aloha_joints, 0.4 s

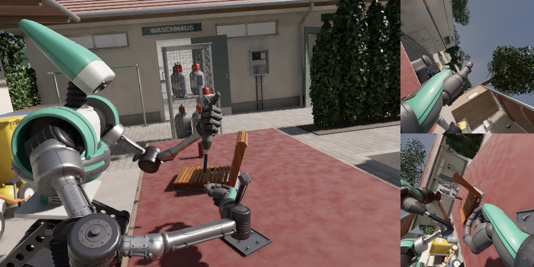R joints 43 51 -42 83 146 -75 13, 461 -135 125, -64 76 15, 70 65 -30, 0, tips 18 41 106, 19 53 107, 7 45 63, -10 43 56, -22 42 51. L joints 51 9 -35 95 127 -47 29, 453 -125 364, -65 -65 39, -74 66 -14, 0, tips 67 -95 79, 22 -46 79, 5 -43 78, -11 -36 74, -28 -43 75. Torso joints 177. Base. Camera 361 -936 481, 11 97 -22, 99 -14 -9
[0.885, 0.156, -0.606, 1.660, 2.212, -0.826, 0.501, 0.00, 0.067, -0.095, 0.079, 0.022, -0.046, 0.079, 0.005, -0.043, 0.078, -0.011, -0.036, 0.074, -0.028, -0.043, 0.075, 0.758, 0.887, -0.731, 1.456, 2.550, -1.313, 0.226, 0.00, 0.018, 0.041, 0.106, 0.019, 0.053, 0.107, 0.007, 0.045, 0.063, -0.010, 0.043, 0.056, -0.022, 0.042, 0.051, 0.177, 0.000, 0.000, 0.000]

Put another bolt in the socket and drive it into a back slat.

[0.850, 0.146, -0.614, 1.649, 2.213, -0.853, 0.456, 0.00, 0.065, -0.096, 0.079, 0.022, -0.046, 0.076, 0.005, -0.043, 0.075, -0.011, -0.037, 0.070, -0.029, -0.042, 0.074, 0.704, 0.889, -0.694, 1.485, 2.552, -1.333, 0.227, 0.00, 0.021, 0.058, 0.095, 0.023, 0.037, 0.096, 0.007, 0.045, 0.063, -0.010, 0.043, 0.056, -0.022, 0.042, 0.050, 0.177, 0.000, 0.000, 0.000]
